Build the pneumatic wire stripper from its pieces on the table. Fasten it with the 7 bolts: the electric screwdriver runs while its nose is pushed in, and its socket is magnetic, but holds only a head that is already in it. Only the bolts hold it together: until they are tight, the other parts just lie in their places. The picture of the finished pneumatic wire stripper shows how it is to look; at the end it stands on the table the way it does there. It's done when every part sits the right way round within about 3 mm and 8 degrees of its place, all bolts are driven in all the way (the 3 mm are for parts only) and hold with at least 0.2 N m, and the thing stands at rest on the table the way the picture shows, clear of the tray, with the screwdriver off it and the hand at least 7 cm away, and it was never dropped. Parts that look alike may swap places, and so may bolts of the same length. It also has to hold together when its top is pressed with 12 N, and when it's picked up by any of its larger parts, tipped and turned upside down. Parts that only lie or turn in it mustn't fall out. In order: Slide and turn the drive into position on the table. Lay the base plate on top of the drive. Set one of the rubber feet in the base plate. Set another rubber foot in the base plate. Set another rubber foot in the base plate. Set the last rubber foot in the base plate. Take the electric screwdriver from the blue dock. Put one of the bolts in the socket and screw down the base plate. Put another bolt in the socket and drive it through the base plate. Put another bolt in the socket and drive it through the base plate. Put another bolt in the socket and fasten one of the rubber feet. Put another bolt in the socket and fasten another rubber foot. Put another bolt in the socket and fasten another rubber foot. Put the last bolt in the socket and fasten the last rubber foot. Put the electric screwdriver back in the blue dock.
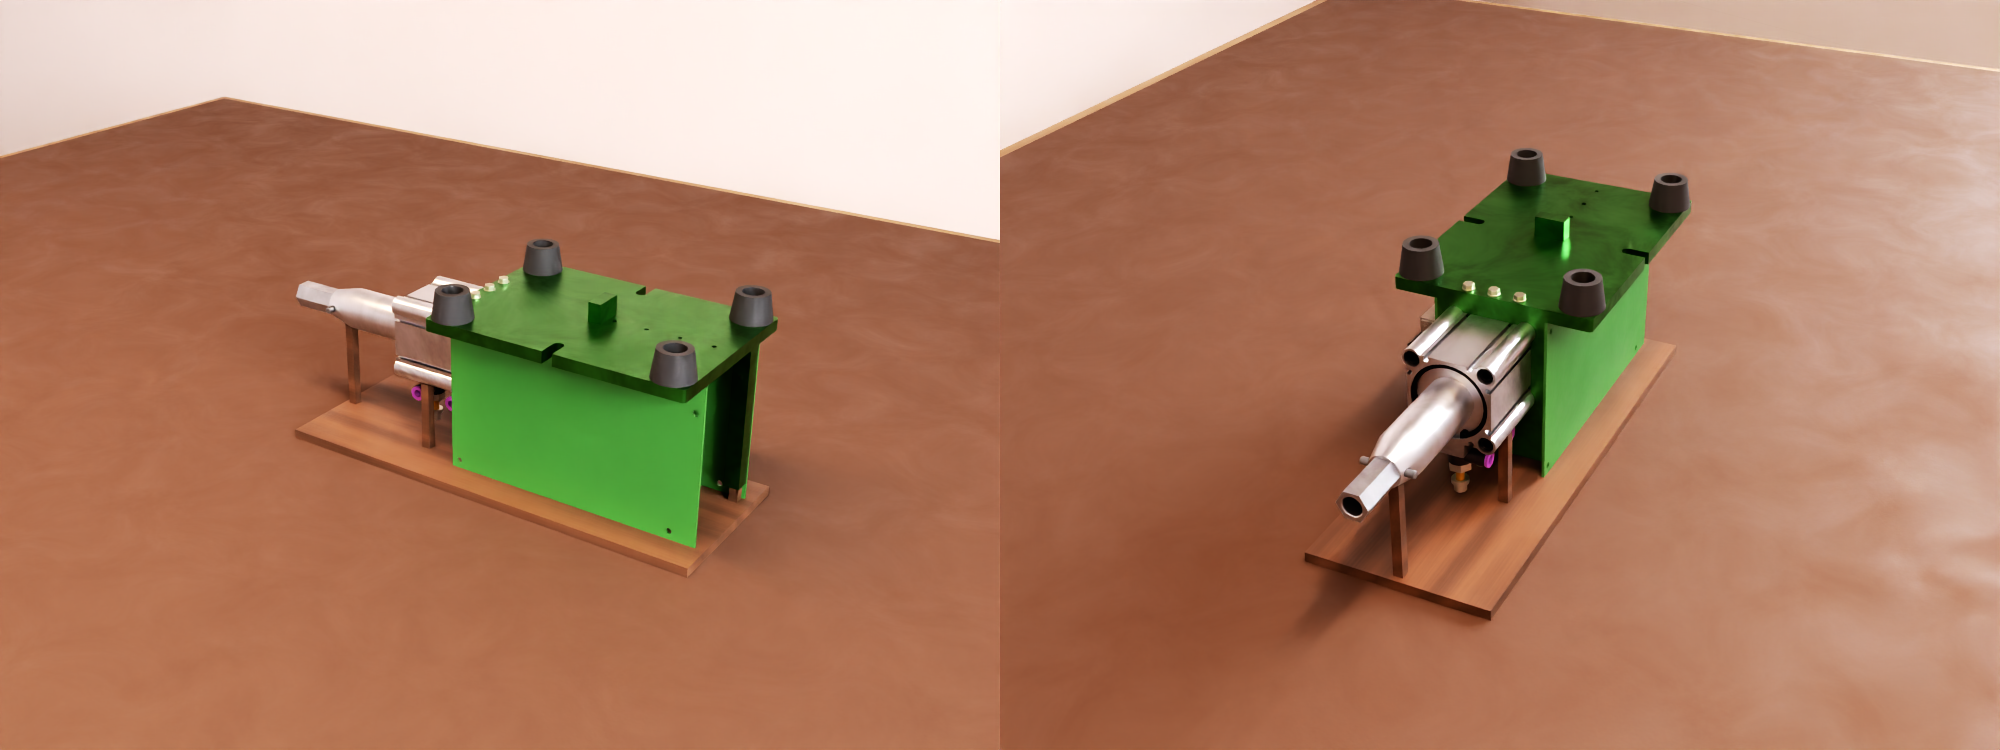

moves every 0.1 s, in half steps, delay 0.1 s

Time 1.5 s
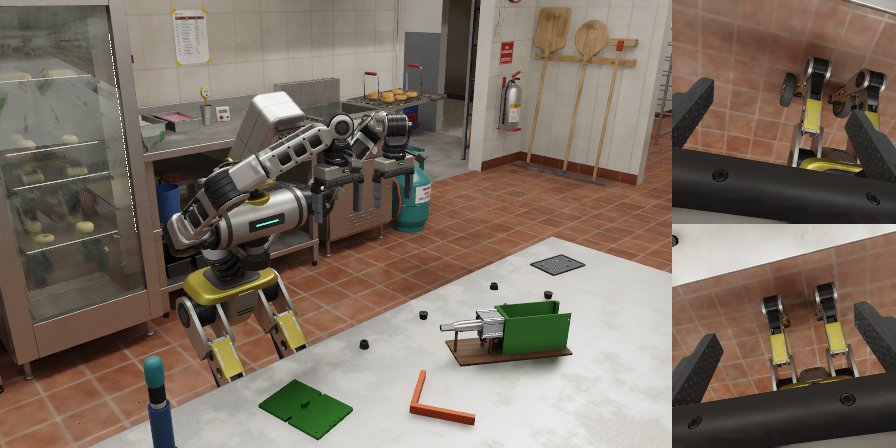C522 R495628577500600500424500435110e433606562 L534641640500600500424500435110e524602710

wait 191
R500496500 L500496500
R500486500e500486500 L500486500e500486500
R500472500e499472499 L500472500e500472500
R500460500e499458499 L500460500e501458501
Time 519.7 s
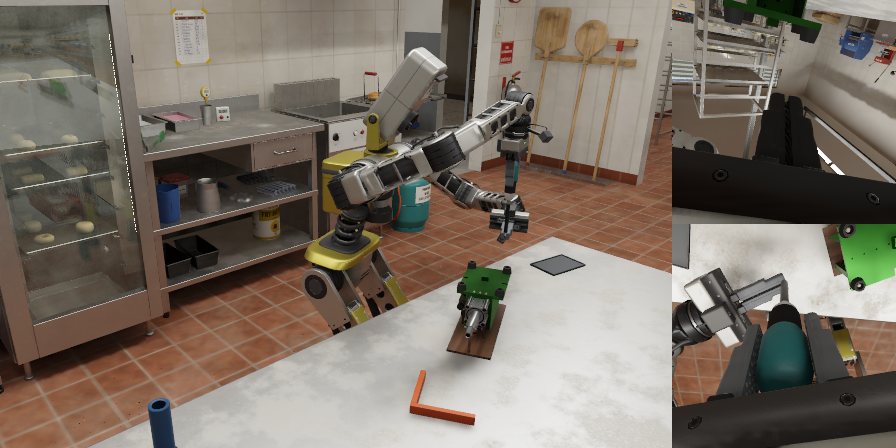C522 R614627636500600499449499414034e559594596 L613665635465509407593501465002e609673754

hold
L500498500
hold
hold
hold
hold
hold
hold
hold
hold
hold
R500502500
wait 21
R500500500e496494500 L500498500500500500516
hold
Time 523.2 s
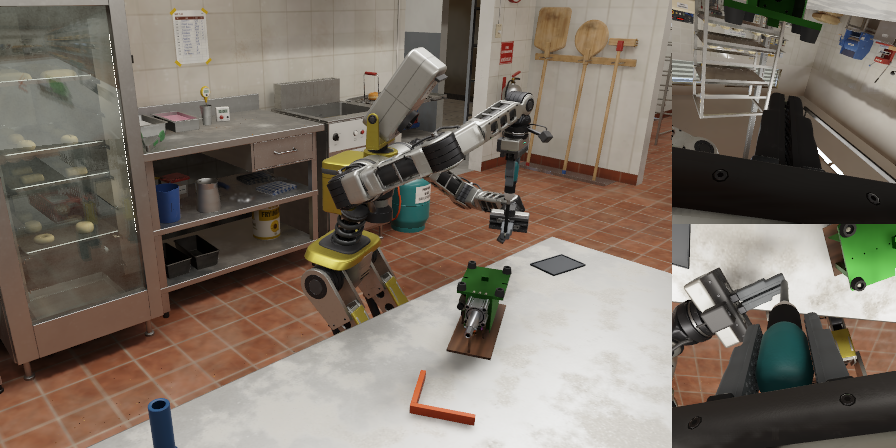C522 R614627636500600499449499414034e559594596 L613665635465509407594501465002e609673754

hold
hold
hold
L502502505
L506502515
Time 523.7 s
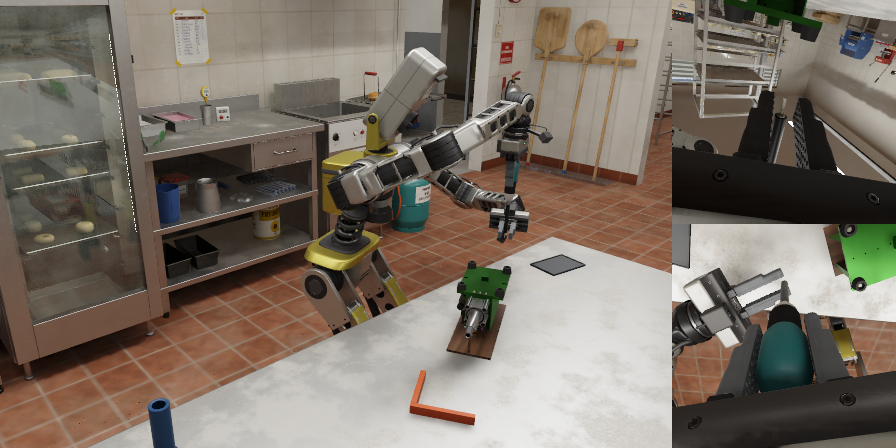C522 R614627636500600499449500414034e558593596 L613665635465509407593500465018e609673754

L512500532503500497500
R498498501e494490501 L520496550508500494500
R492498492500502500500e484482494 L530492568521500489500
R484496479500504500500 L538490582538502481522
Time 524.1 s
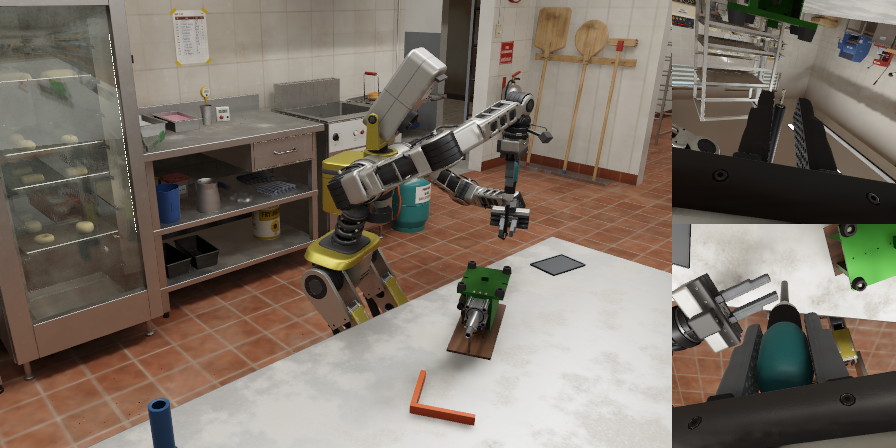C522 R614627636500600500449500414034e558593596 L616665642465512407594499465018e609670759

R472498462500506500500 L542486591552504475500
R462500449500506500500e460498450 L544482596564504467500
R454502439500506500500 L548480599570504465500
R453502438501508502500 L553478601572506466500
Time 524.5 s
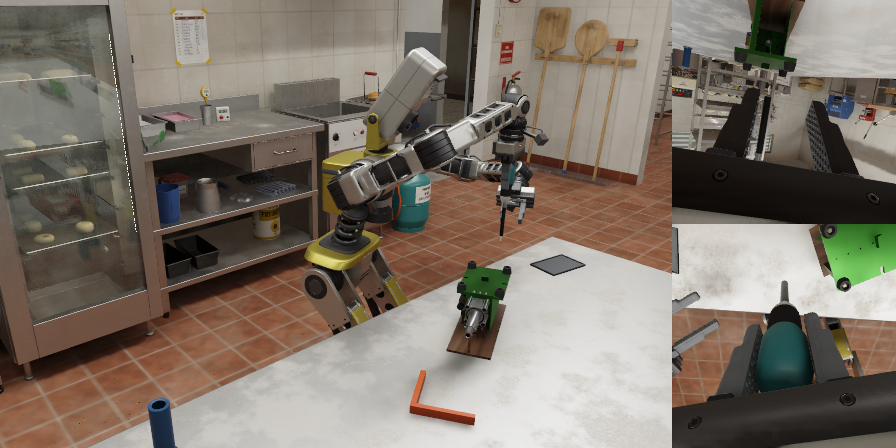C522 R609627629500600499446500416034e552591589 L625662661469550419592496462040e613651769

R455504437501508502500 L556480602574508465500
R454504435500508500500 L554480603575508467500
R451502432500508500500e442506451 L548486595571508469500
R451500432501508502500 L543498579567508473500e525458467
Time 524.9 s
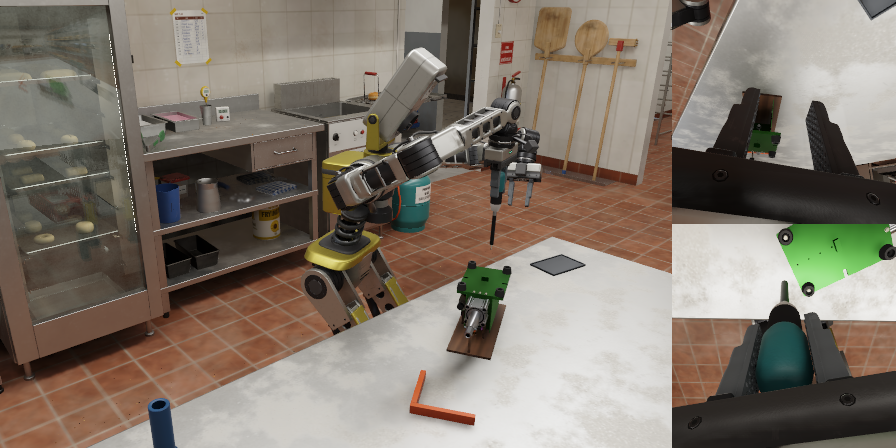C522 R599628615500600500441500419034e541593576 L636657683484589458589495455040e619640765

R451502434501508502500 L532508558554508479500e517458479
R454504435498508501500e436506469 L518510536537506486500e511468486
R455506437498508501500e433500472 L508508518522502490500
R455508441500508500500
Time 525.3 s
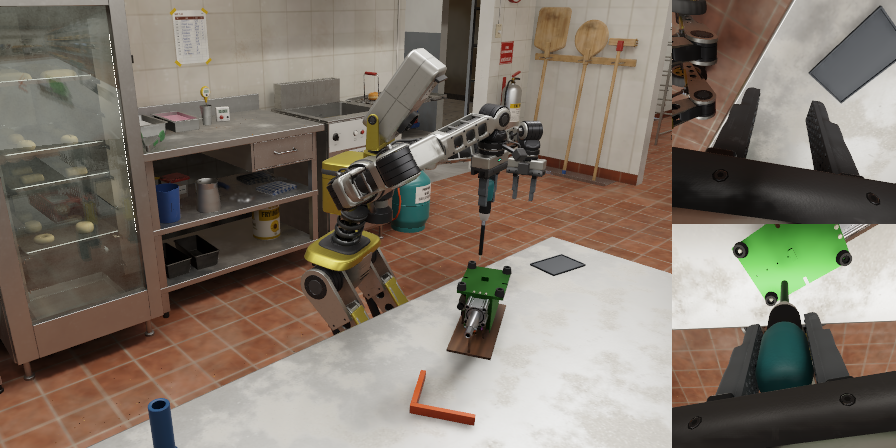C522 R588630600500600500436500423034e527595568 L643658696498600496586500449040e622632761

R455514443500508500500
R461514445500510500500
R467512455500508500500
R473514464500506500500
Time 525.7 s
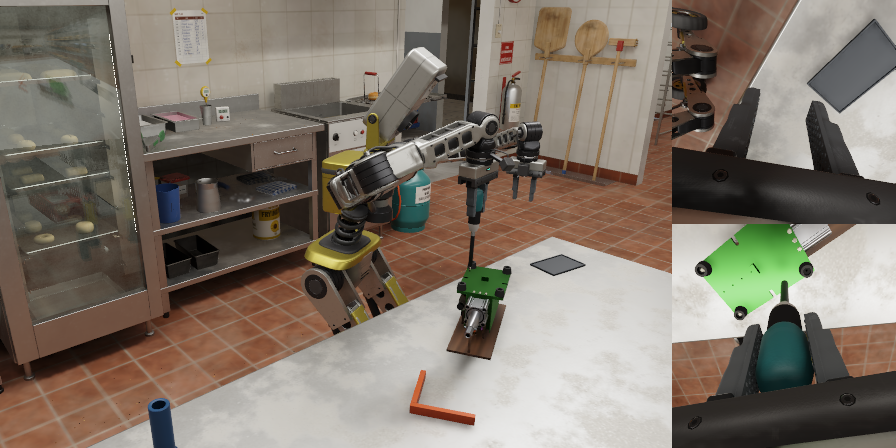C522 R579632588500600500431500427034e515598562 L643658697500600499586500449040e623631760

R482514475500506500500
R491510484
R497506493
hold
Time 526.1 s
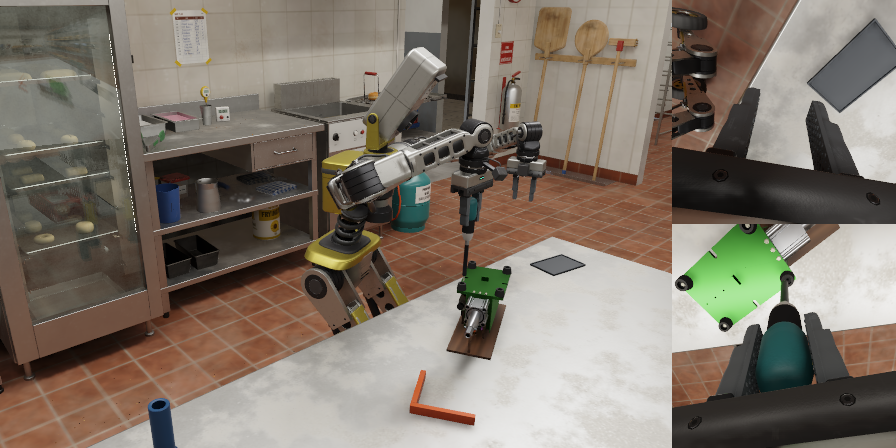C522 R575635582500600500428500430034e509602560 L643658697500600499586500449040e623631760

hold
hold
hold
hold
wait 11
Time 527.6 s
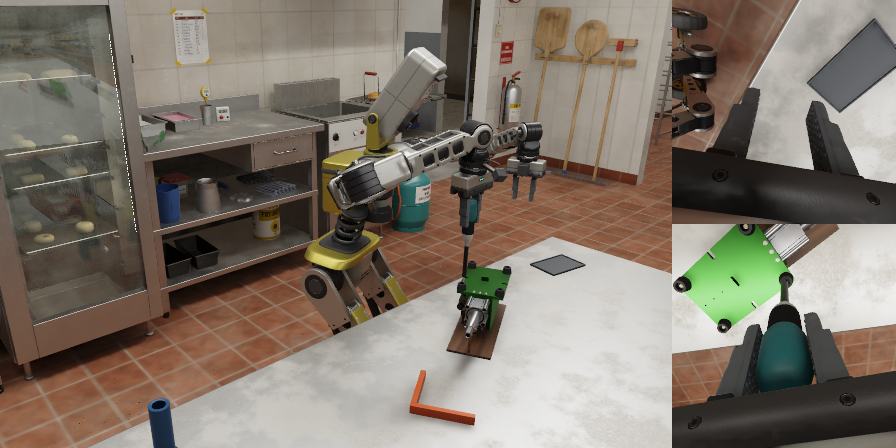C522 R575636582500600500429500430034e509602560 L643658697500600499586500449040e623631760

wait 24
R496502502
R495508502
R496510500
R497508499
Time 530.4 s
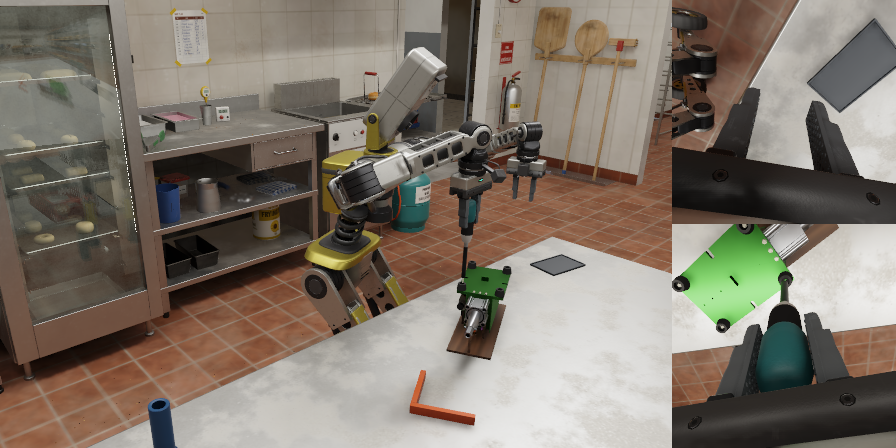C522 R574636582500600500429500430034e509603559 L643658697500600499586500449040e623631760

R498504501
R498502501
R500502500
R500502500
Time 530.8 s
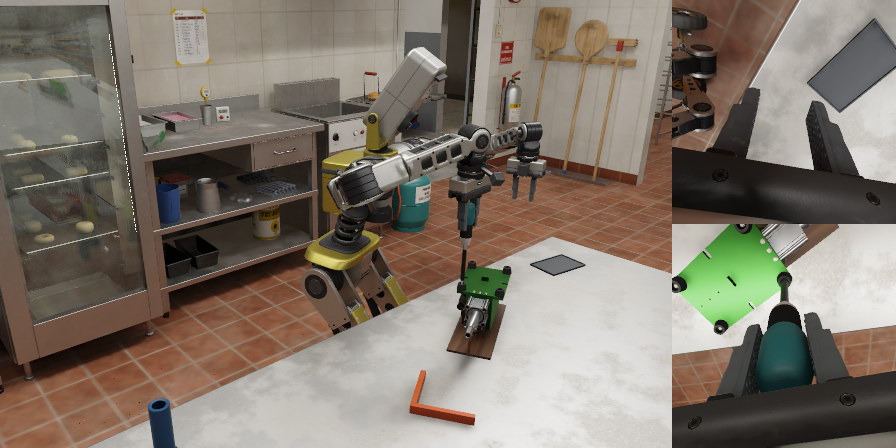C522 R574638582500600500429500430034e508603559 L643658697500600499586500449040e623631760

R501502502
R500502500
R500502500
R500502500
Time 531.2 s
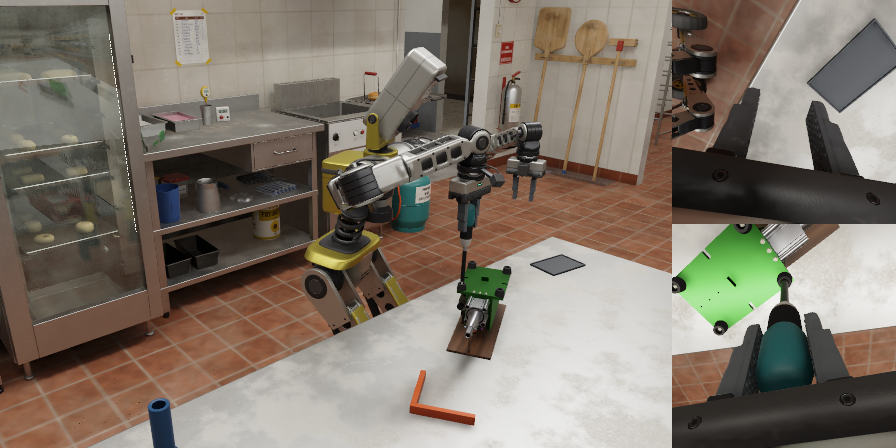C522 R574639582500600500429500430034e508604559 L643658697500600499586500449040e623631760

R501502502
R501502502
R500502500
R500502500
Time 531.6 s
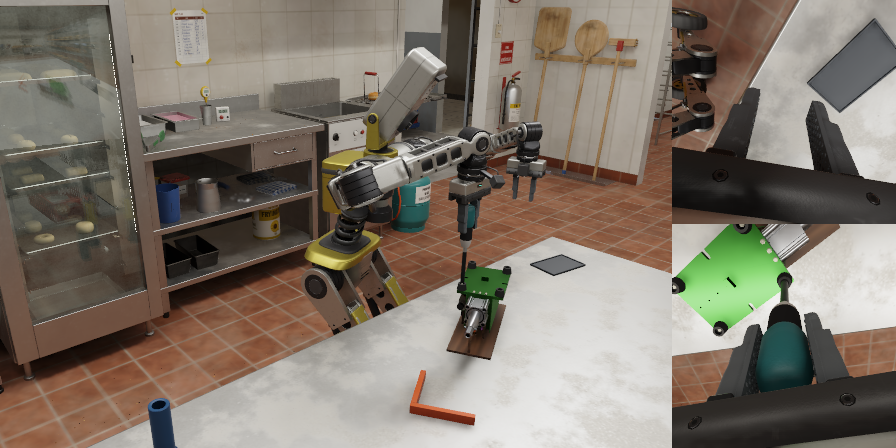C522 R574640582500600500429500430034e508604559 L643658697500600499586500449040e623631760

R500502500
R500502500
R500502500
R500502500
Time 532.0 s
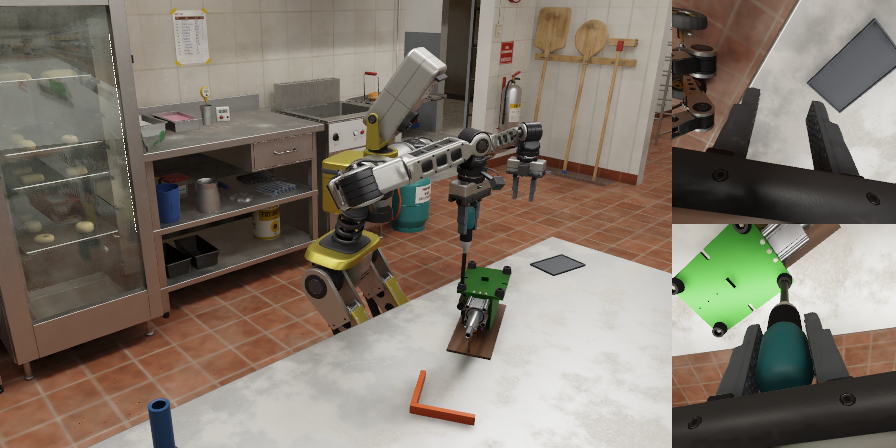C522 R574640582500600500429500430034e508604559 L643658697500600499586500449040e623631760

hold
hold
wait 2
Re541584484
hold
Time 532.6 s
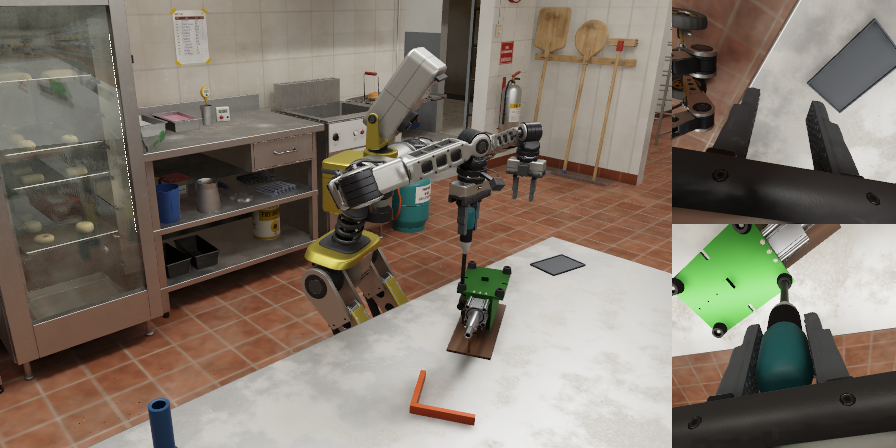C522 R574641582500600500429500430034e508604559 L643658697500600499586500449040e623631760

R498502496501504502500
R499502498
hold
hold
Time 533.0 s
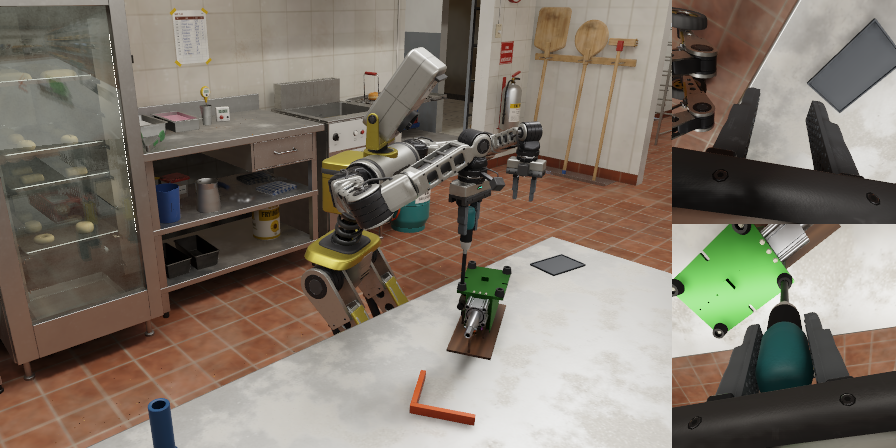C522 R574641582500600500428500431034e513615557 L643658697500600499586500449040e623631760

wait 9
R500504500
R500506500
R500508500
R499508498
R499508498
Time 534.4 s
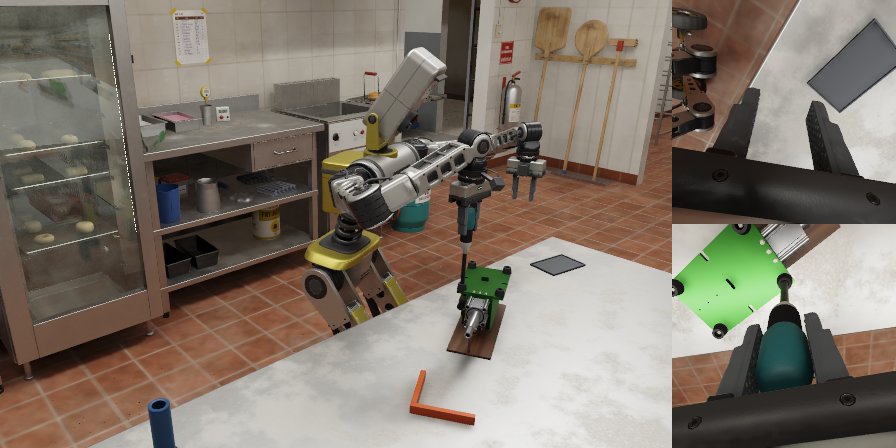C522 R574641582500600500428500431034e513615557 L643658697500600499586500449040e623631760

R500510500
hold
hold
R500508500
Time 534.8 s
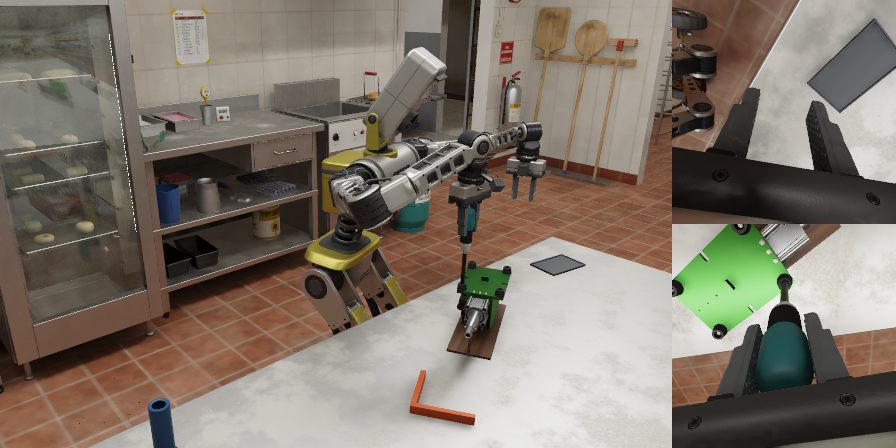C522 R574641582500600500428500431034e513615556 L643658697500600499586500449040e623631760

R500510500
hold
hold
hold
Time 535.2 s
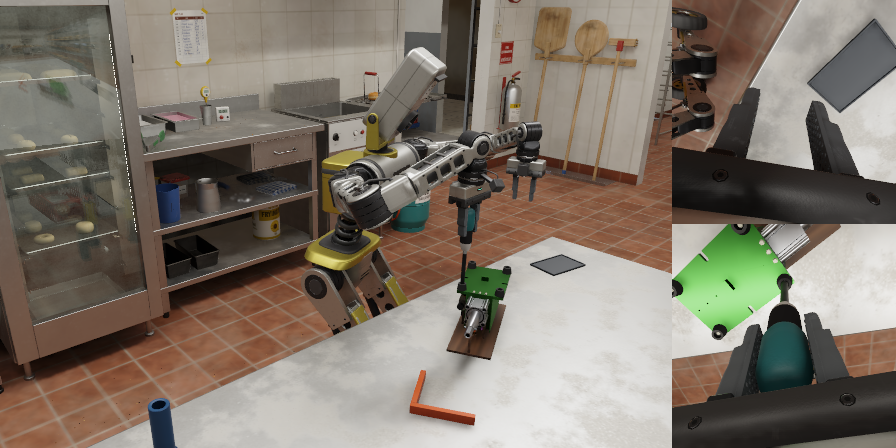C522 R574642582500600500428500431034e513616556 L643658697500600499586500449040e623631760

R499510498
hold
hold
R500510500
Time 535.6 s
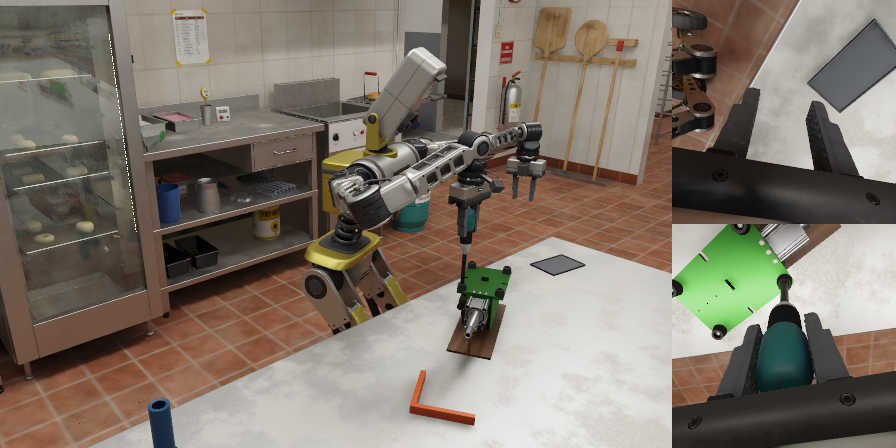C522 R574642582500600500428500431034e513616556 L643658697500600499586500449040e623631760

hold
hold
hold
hold
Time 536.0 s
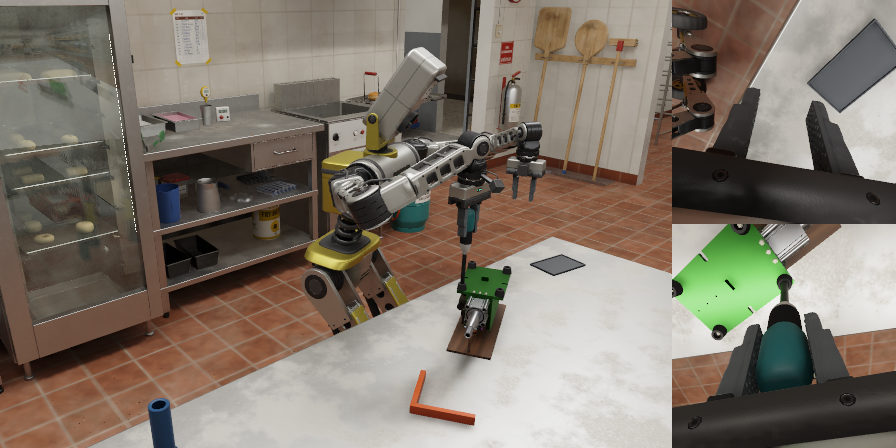C522 R574642582500600500428500431034e513616556 L643658697500600499586500449040e623631760

hold
Re514536498
Le500496500
hold
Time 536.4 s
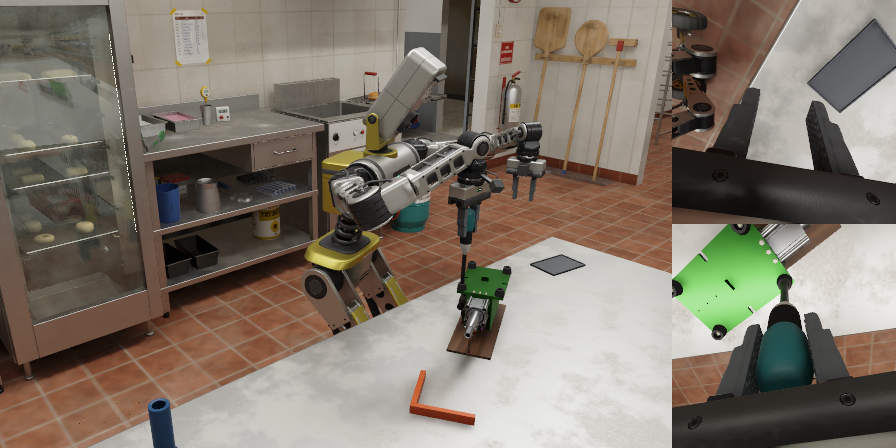C522 R574642582500600500428500431034e514618556 L643658697500600499586499449040e623632760

R500510500
hold
hold
R500510500
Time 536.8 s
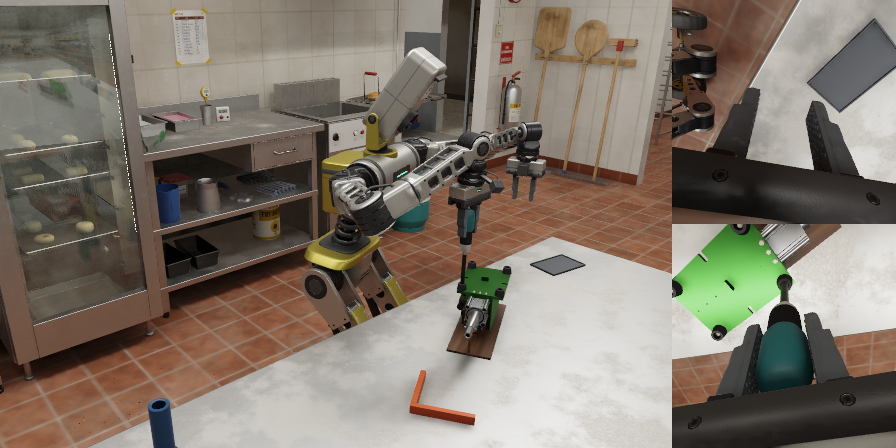C522 R574642582500600500428500431034e515619556 L643658697500600499586499449040e623631760

hold
hold
R499510498
hold
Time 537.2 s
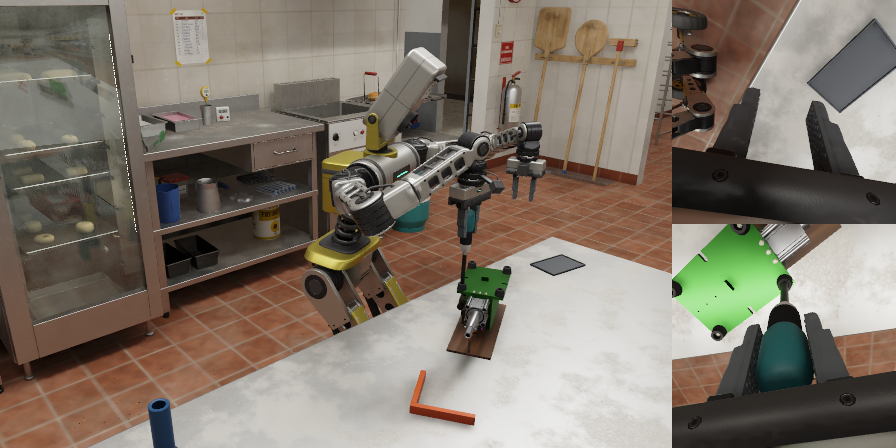C522 R574642582500600500428500431034e515619556 L643658697500600499586500449040e623631760

R500510500
R500510500
hold
hold
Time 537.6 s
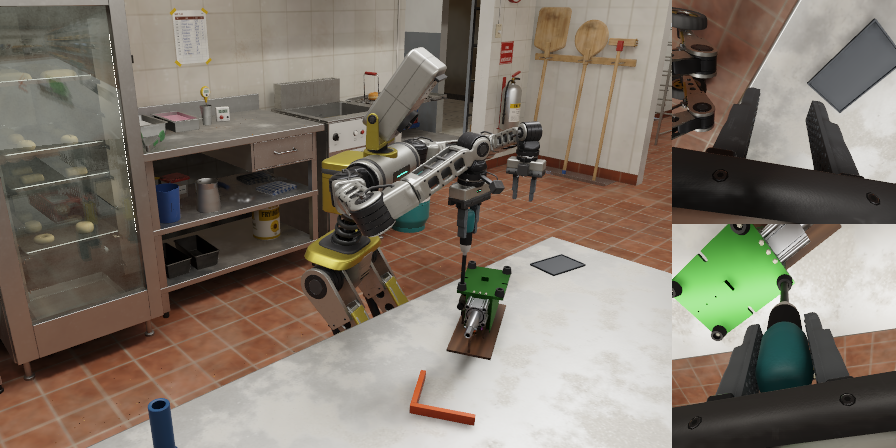C522 R574643582500600500428500431034e514619556 L643658697500600499586500449040e623631760

R500512500
hold
hold
R499510498
